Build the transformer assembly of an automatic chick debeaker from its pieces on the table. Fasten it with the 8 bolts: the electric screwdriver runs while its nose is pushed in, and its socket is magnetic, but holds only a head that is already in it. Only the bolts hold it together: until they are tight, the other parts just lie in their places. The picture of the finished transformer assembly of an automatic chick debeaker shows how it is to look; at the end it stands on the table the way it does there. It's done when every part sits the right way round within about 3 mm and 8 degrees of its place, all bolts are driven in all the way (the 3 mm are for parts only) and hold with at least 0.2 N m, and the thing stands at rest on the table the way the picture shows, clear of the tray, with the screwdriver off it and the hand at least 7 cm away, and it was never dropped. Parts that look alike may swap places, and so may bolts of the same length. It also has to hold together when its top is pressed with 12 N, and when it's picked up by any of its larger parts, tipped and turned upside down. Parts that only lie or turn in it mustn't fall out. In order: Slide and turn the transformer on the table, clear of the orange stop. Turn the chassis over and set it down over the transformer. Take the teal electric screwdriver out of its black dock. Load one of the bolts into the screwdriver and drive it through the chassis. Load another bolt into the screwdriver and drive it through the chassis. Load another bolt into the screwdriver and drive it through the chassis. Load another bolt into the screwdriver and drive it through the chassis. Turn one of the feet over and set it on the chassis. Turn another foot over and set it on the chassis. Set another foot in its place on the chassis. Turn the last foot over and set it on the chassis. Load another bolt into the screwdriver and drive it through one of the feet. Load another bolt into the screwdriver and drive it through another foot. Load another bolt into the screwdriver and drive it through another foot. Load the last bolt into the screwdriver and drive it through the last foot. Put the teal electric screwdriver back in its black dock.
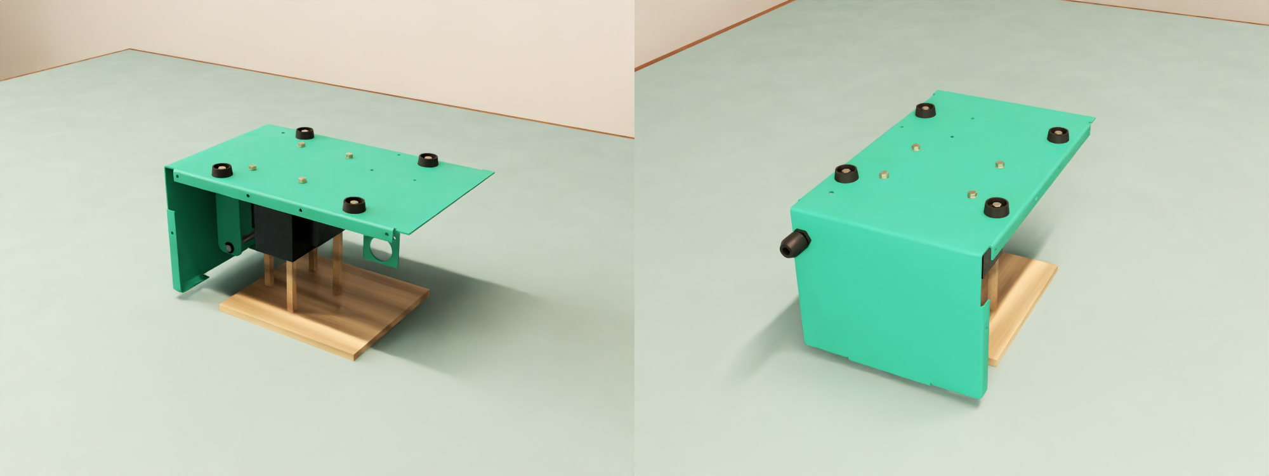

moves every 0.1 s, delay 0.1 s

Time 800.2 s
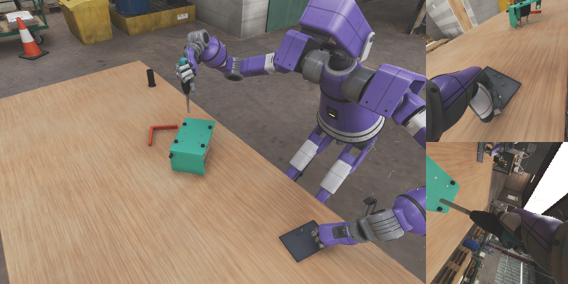C540 R462623478422534448555500417000t564596579i521535581m505531573r489524554e526652559 L589710370506596527600495495000t518462606i519448607m506456569r490459561e677642374

R502498489497498498500 L489477503504500501500
R504499487497497498500 L480473507507500501500
R504498485497497498500 L472472508510500501500
R504498483496497498500 L469473509511499501500
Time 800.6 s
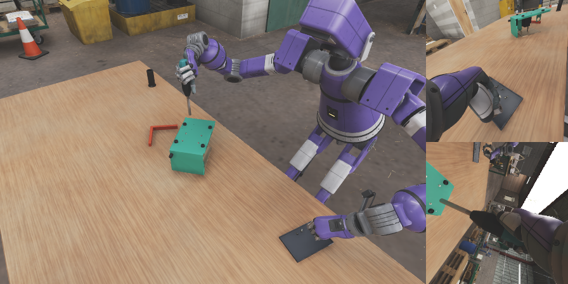C540 R463623473424533444558496419000t564596579i521535581m505531573r489524554e525653556 L582699372505594534600496495000t518462606i519448607m506456569r490459561e675643373

R505498480495497498500 L467474511512498502500
R505497478495496498500 L467475511512498502500
R506497476494496498500 L466477512512497503500e472510496
R506498477494496497500 L466480512512496503500
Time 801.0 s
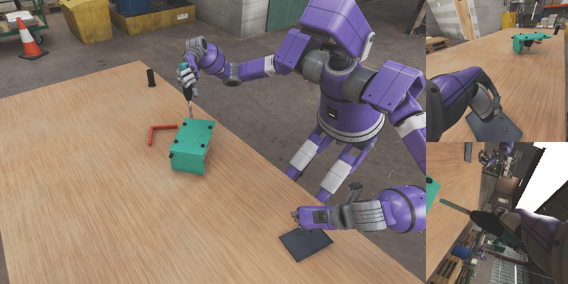C540 R465622464428530438562488422000t564596579i521535581m505531573r489524554e523655551 L568688378502586550600499497000t518462606i519448607m506456569r490459561e663649372

R506498476494496497500 L465482512513494504500
R506497475494496498500 L463484513515492504500
R506497476494496498500 L464486513515492504500
R506497476494495497500 L463486514515491505500
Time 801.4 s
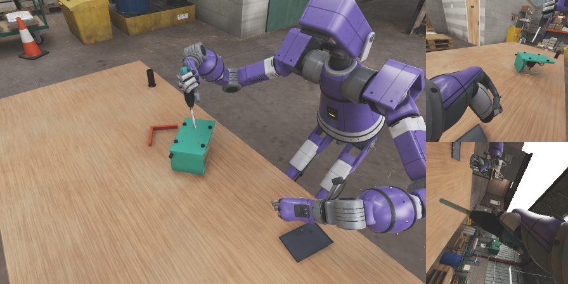C540 R468621452432526431566479428000t564596579i521535581m505531573r489524554e521658543 L552680384493574567600504507000t518462606i519448607m506456569r490459561e652654371

R505496477495495498500 L464487514514491505500
R505496477495496498500 L464488515514491504500
R505497476494496497500 L462488515515491504500e477511506
R505498475494496497500 L460488515515491505500
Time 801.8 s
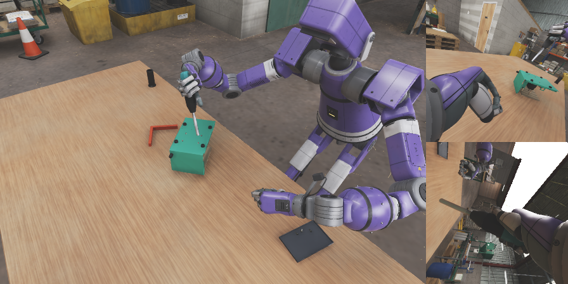C540 R470620442438522425570471434000t564596579i521535581m505531573r489524554e520661534 L535673391479556580598506521000t518462606i519448607m506456569r490459561e642660374

R504498475494496498500 L461488514515491505500
R505497476494496498500 L462488514515491504500
R505497477495496498500 L462487514514491504500
R505498477495496498500 L462487514514491504500
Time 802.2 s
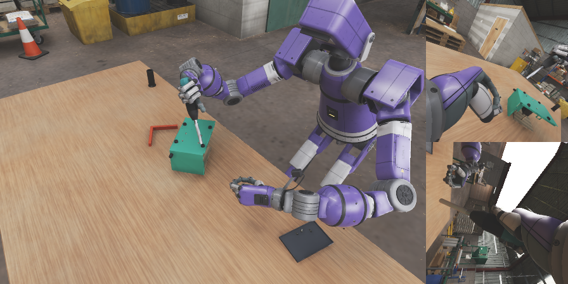C540 R472619430444516419573463442000t565596579i521535581m505531573r489524554e520664524 L517667398466535587594506535000t518462606i519449607m506456569r490459561e630665378

R505499479495497498500 L465487514514491504500
R505498481496497498500 L466487515514491504500e478506512
R505498484496497498500 L469489513513492504500
R504498486497498498500 L474491511510493503500
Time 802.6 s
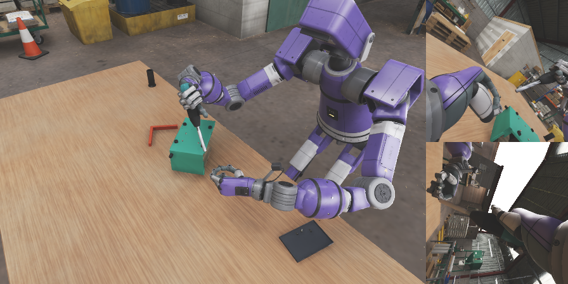C540 R474618421448511415575457449000t565596579i521535580m505531573r489524554e520665515 L501660404453514587588502547000t518462606i519449607m506456569r490459561e619668384

R502498490498499499500 L481494508507495502500
R501499496
hold
hold
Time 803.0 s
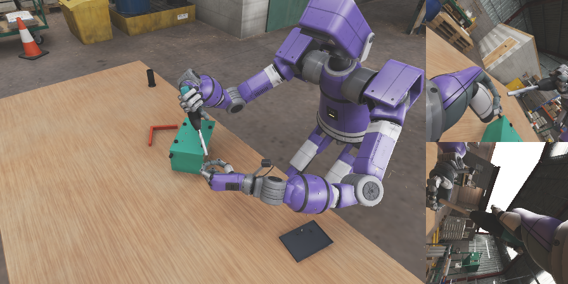C540 R475618418450509414575455451000t565596579i521535580m505531573r489524554e521666511 L495658407448505586586500552000t518462606i519449607m506456569r490459561e613670388

L500500500
hold
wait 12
Lt500498500
hold
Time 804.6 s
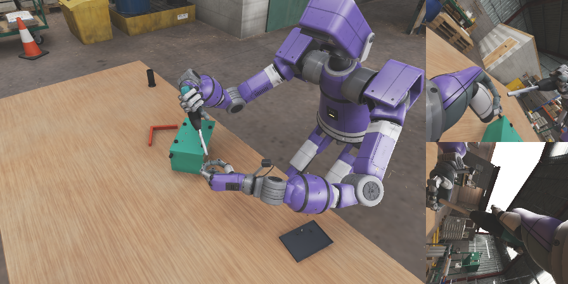C540 R475618418450509414575455451000t565596579i521535580m505531573r489524554e521666511 L495658407448505585586500552000t518462606i519449607m506456569r490459561e613670388

hold
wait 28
Lt500498499
hold
hold
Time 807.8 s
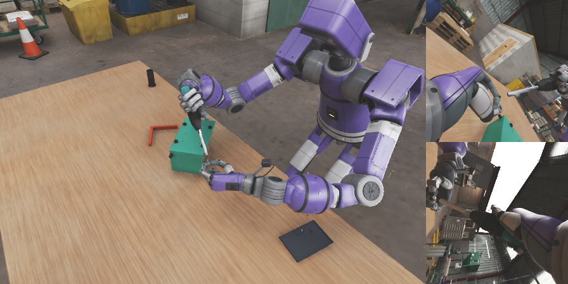C540 R475618418450509414575455451000t565596579i521535580m505531573r489524554e521666511 L495658407448505585586500552000t518461606i519448608m506456569r490459561e613670388

hold
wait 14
Lt501497498i501504498m500500499
Lt501496498m500500497r500499498
hold
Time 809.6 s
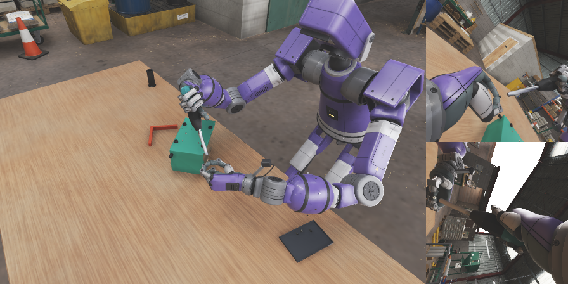C540 R475618418450509414575455451000t565596579i521535580m505531573r489524554e521666511 L495658407448505585586500552000t518461606i519449608m506456568r490459561e613670388

Lt500495498m500500497r500499497
Li500504497m500500497
Lm500499498r500499498
Li501505497m500499498
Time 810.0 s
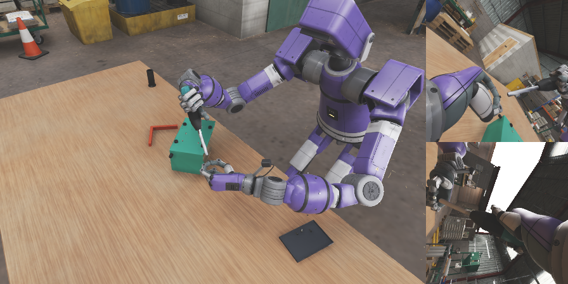C540 R475618418450509414575455451000t565596579i521535580m505531573r489524554e521666511 L495658407448505585586500552000t518461606i519448608m507456564r490457557e613670388

Lr500500499
hold
hold
hold
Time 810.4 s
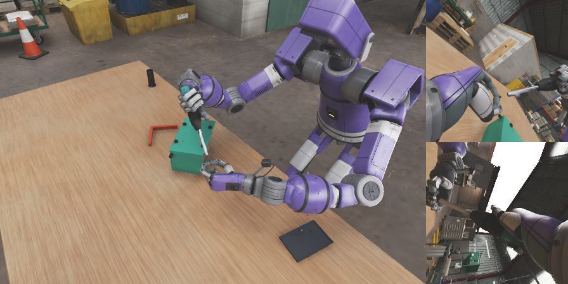C540 R475618418450509414575455451000t565596579i521535580m505531573r489524554e521666511 L495658407448505585586500552000t518461606i519448608m507455563r490457556e613670388

R501501499
R503504496
R503507495
R502507496
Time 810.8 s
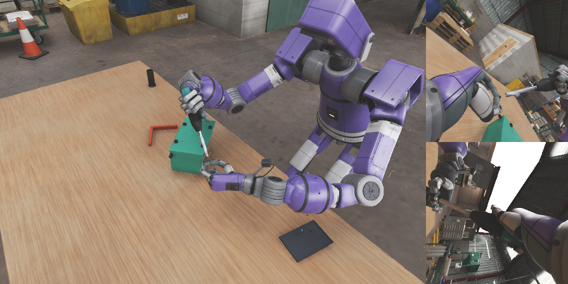C540 R475619417450509414575455451000t565596579i521535580m505531573r489524554e522666511 L495658407448505585586500552000t518461606i519448608m507455563r490457556e613670388

R501505498 L500499500
R501503499
hold
R500500500
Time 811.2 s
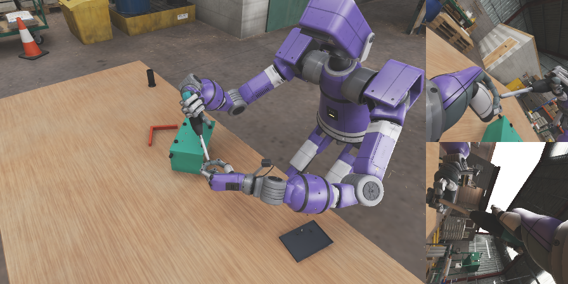C540 R476621416450509414575455451000t565596579i521535580m505531573r489524554e523668510 L494658407448506585586500552000t518461606i519448608m507455563r490457556e613669388

R500500499
R501500499
hold
R501500499
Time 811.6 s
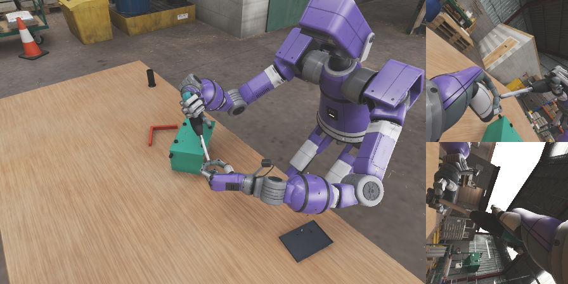C540 R476621415450509414575455451000t565596579i521535580m505531573r489524554e523668510 L494658407448505585586500552000t517461606i519448608m507455563r490457556e613669388

R502499497502501500500
R503497495506503500500
R504496493509506501500
R504496493511509500500
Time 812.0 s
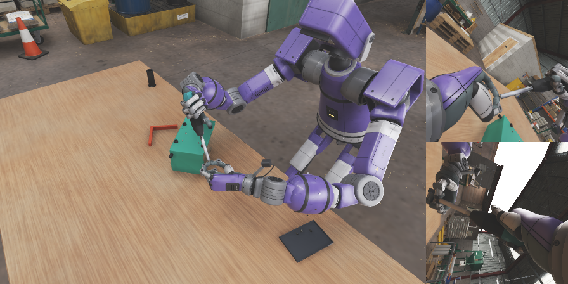C540 R477621414447514416573458446000t565596579i521535580m505531573r489524554e522666510 L495658407448505585586500552000t517461606i519448608m507455563r490457556e613670388

R504497494511512499500
R504497494511514499500
R503498495511515498500
R502499496510516498500
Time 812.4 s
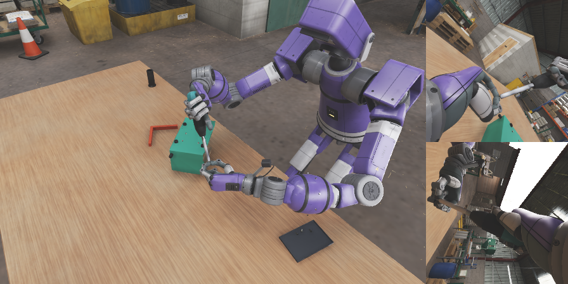C540 R478620412433528431562468428000t564596579i521535580m505531573r489524554e518661512 L495658407448505585586500552000t517461606i519448608m507455563r490457556e613670388

R502499498509517498500
R502499498509518497500 Lt501496498
R502498498508518497500
R503499499508518498500
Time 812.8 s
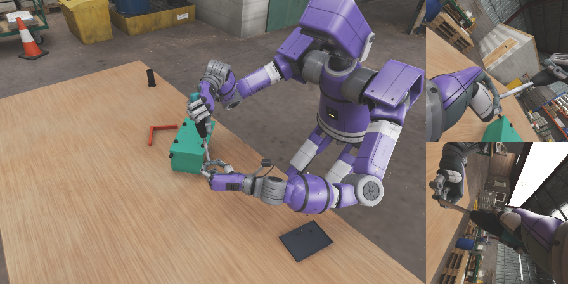C540 R477620411420538454540477411000t564596579i521534580m505531573r489524554e517657506 L495658407448505585586500552000t517461606i519448608m507455563r490457556e613670388

R502499501507518497500
R501500504505518496500
R500501505503518496500
R500502505503518495500
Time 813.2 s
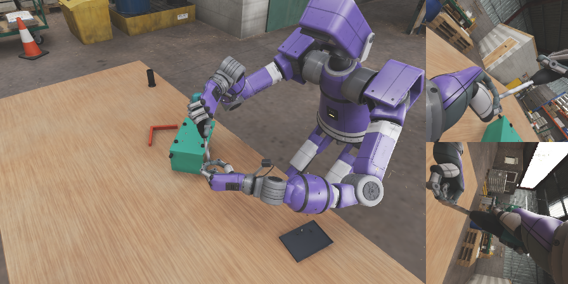C540 R477621413413544480514484402000t564596579i521534580m505531573r489524554e517654498 L494658407448505585586500552000t518461606i519448608m507455563r490457556e613669388

R501502505504518495500
R502501506504518495500
R502500505503515496500
hold
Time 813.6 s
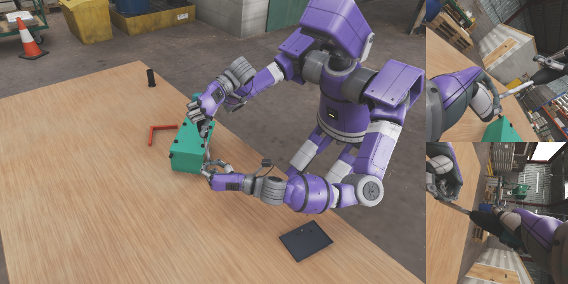C540 R478621417414550505487488402000t564596579i521534580m505531573r489524554e518650490 L495658407448505585586500552000t518461606i519448608m507455563r490457556e613669388

R501499500
R501499500500500499500
hold
hold
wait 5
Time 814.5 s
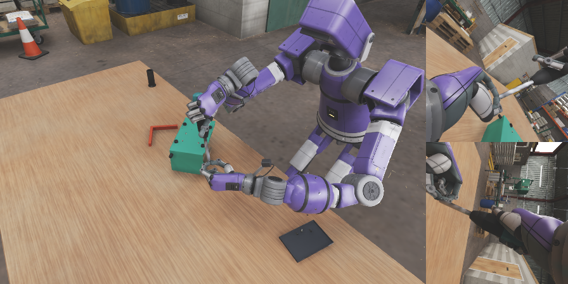C540 R478621417414551509484489402000t564596579i521534580m505531573r489524554e519649488 L495658407448505585586500552000t518461606i519449608m507455563r490457556e613669388

R500498501
hold
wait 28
L501501500t500498499i500503498
Lt500499500i500501500
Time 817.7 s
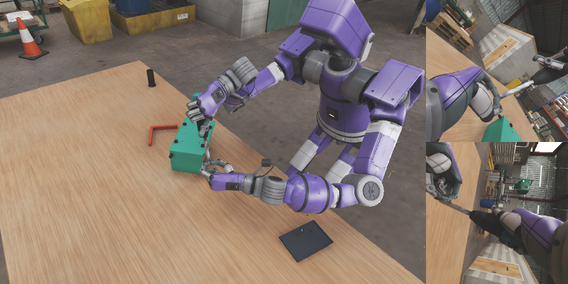C540 R478621417414551509483489402000t564596579i521534580m505531573r489524554e519649488 L494658407448506585586500552000t518461607i519449608m507455563r490457556e613669388

Lt500501500i500499500
Lt500502500i500498500
R501499500 Lt500503500i500497500
Lt500504500i500494500m500500502r500501501
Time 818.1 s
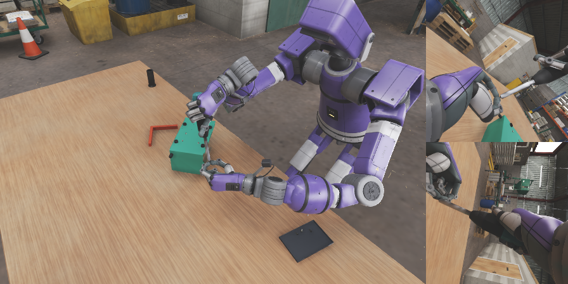C540 R478621417414551509484489402000t564596579i521534580m505531573r489524554e519649488 L495658407448506585586500552000t518462607i519447608m507455563r490457556e613670388

Li499494500m500501506r500501505
Lt499501500m500502507r500501505
Lm500501507r500501505
Lm500500502r500501505
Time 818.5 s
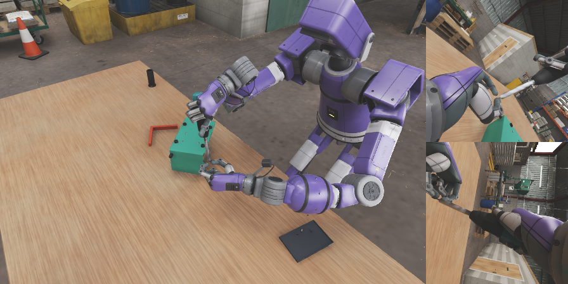C540 R478621417414551509484489402000t564596579i521534580m505531573r489524554e519649488 L495658407448505585586500552001t518465607i518441608m507457569r490458561e613670388

R500498500 Lm500500502r500501504
R500496501 Lm500500502r500501503
R500494501
R499491502 Lm500500502r500500501
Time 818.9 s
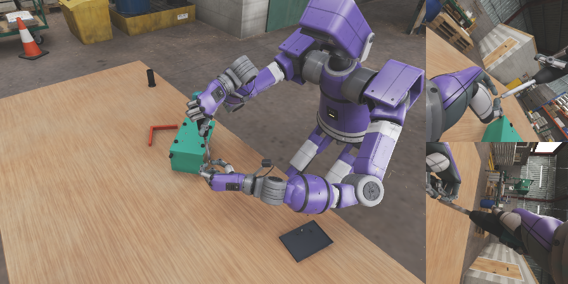C540 R478620417414551509484489402000t564596579i521534580m505531573r489524554e519649488 L495658407448505585586500552001t517465607i518441608m507457572r490460565e613670388

R499488503 L505501494499500499500m500500502
R499487503499500499500 L516503481497500498500
R497492506500497500500 L528505472494500497500
R493500514502490502500 L535506472490501495500e532488479
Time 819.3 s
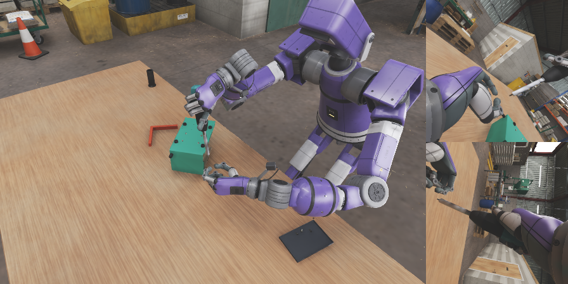C540 R477616418414551508484488402000t564596579i521534580m505531573r489524554e518646487 L499659401448509585585500552001t517465607i518441608m507457574r490460566e616669386

R490506522502485503500 L537506475487501493500
R489508524502483503500 L537506478487502492500
R488509524503482504500 L537508478487502492500
R488508523503482504500 L537507476487501493500
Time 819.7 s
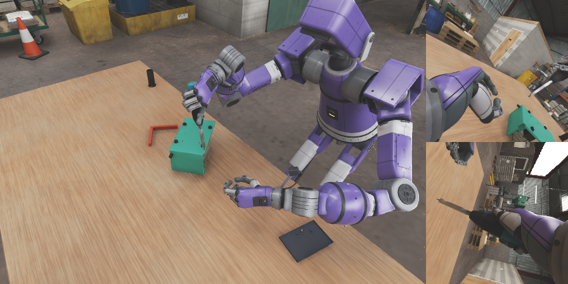C540 R473618427412546490507492401000t564596579i521534580m505531573r489524554e515650500 L515663390452530582586501551001t517465607i518441608m507457574r490460566e630663377

R488508523502483504500 L536506476487501493500
R488507523502483504500e500507535 L536507477486502492500
R487507524503483504500 L537508477486502492500
R487507522503483503500 L536507477487502492500
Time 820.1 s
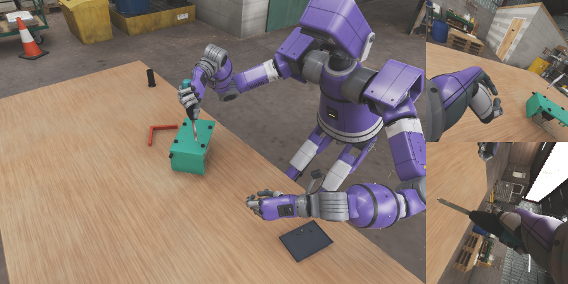C540 R468622436414540469533497406000t564596579i521534580m505531573r489524554e514655518 L531667379457552574587501549001t517465607i518441608m507457574r490460566e644656372

R487508523503483503500 L537507476487501492500e527480494
R487510523503483504500 L535507478487501493500
R486515524502484504500 L536507477486502492500
R487523523502486503500 L536507477487502492500
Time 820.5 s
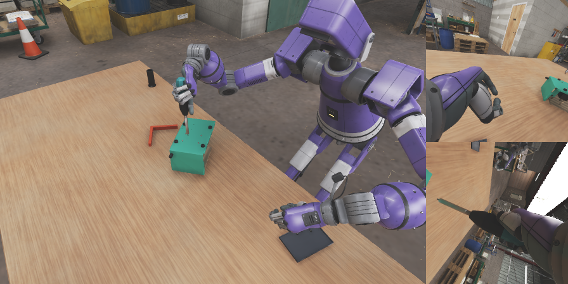C540 R462626445422536449556504417000t564596579i521534580m505531573r489524554e515655530 L548671368465570562588502548001t517465607i518441608m507457574r490460566e656649370

R488527520502488502500 L536507477487501492500
R490525516502490502500 L537509477487501492500
R494517511502494501500 L536509478487501492500
R498508505i501499493 L535508480487501492500
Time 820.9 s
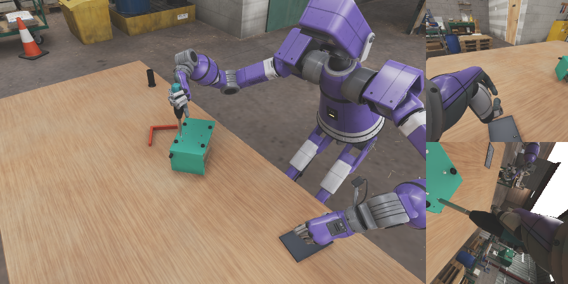C540 R458637453430534437569508428000t564596579i521534580m505531573r489524554e518658537 L564675358475585547589501546001t517465607i518441608m507457574r490460566e667641370

L532506482488501493500
R501499500 L528505485490501494500
L519503489493501496500
R500499500501500500500 L509502494
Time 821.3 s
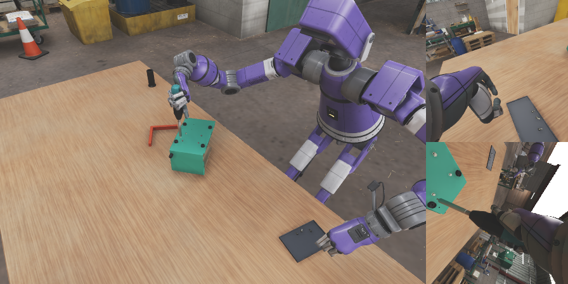C540 R458638454430534437569508428000t564596579i521534580m505531573r489524554e519658538 L577678349484593532589500545001t517465607i518441608m507457574r490460566e676634372

hold
hold
hold
hold
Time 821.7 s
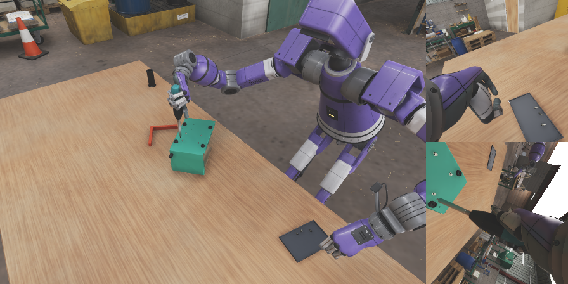C540 R457638454430534437569509428000t564596579i521534580m505531573r489524554e519658538 L579678348485594531589500545001t517465607i518441608m507457574r490460566e677633372

hold
hold
hold
hold
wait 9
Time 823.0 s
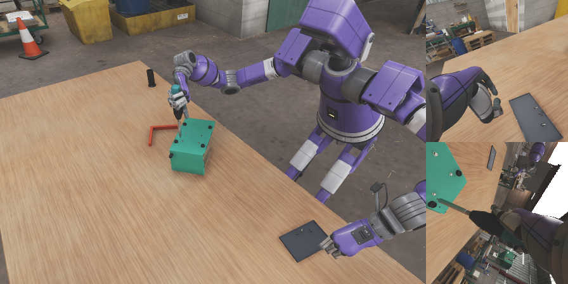C540 R457638454430534437569509428000t564596579i521534580m505531573r489524554e519658538 L578678348485594531589500545001t517465607i518441608m507457574r490460566e677633372

hold
hold
hold
hold
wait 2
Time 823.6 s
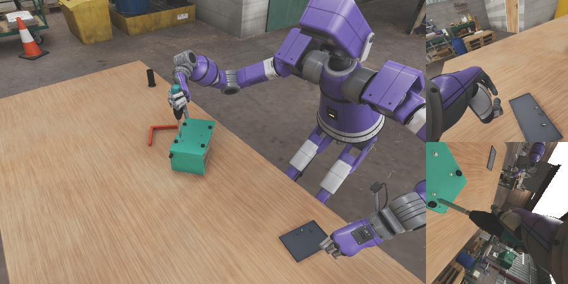C540 R457638454430534437569509428000t564596579i521534580m505531573r489524554e519658538 L578678348485594531589500545001t517465607i518441608m507457574r490460566e677633372

hold
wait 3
R498500499
R495501498501500499500
R494501497
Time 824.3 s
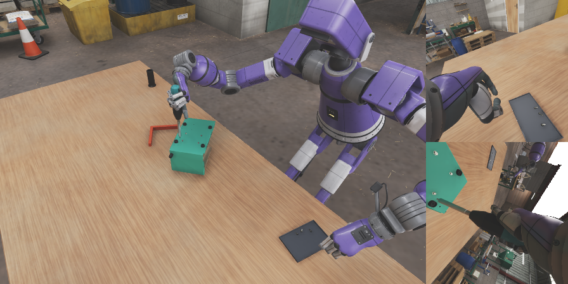C540 R457638453430534437569509428000t564596579i521534580m505531573r489524554e519658537 L579678349485594531589500545001t517465607i518441608m507457574r490460566e677633372

R494500497
R494500497
R494501497
R495502498
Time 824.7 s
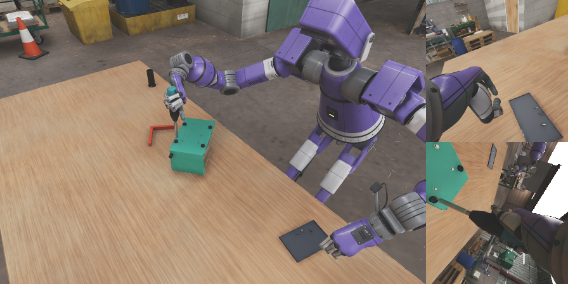C540 R454639452431535437569509429000t564596579i521534580m505531573r489524554e517657535 L579678348485594531589500545001t517465607i518441608m507457574r490460566e677633372

R499502500501500500500
R501503501
R501503501
R500502500
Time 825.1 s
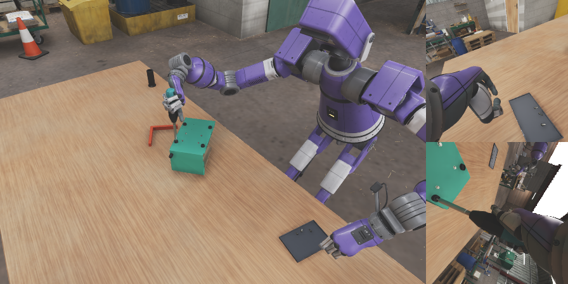C540 R453640452431535437569509429000t564596579i521534580m505531573r489524554e517657534 L579678348485594531589500545001t517465607i518441608m507457574r490460566e677633372

hold
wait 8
R501500500
hold
hold
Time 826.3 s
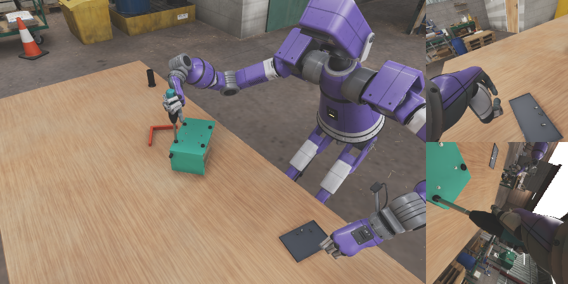C540 R453641452430535437569509429000t564596579i521534580m505531573r489524554e518658534 L578678348485594531589500545001t517465607i518441608m507457574r490460566e677633372

R500499500
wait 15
R501500500
hold
R500500499
